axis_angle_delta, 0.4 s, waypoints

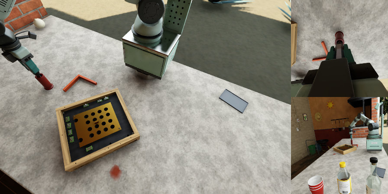R 418 -441 148, 0 0 -100, 1 -100 0, 29. Camera 604 231 644, -51 -19 -84, -44 89 6

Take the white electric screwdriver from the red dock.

position: 0.1 0.0 6.5; rotation: -0.30 -0.05 -0.95 0.1; gripper: 0.0
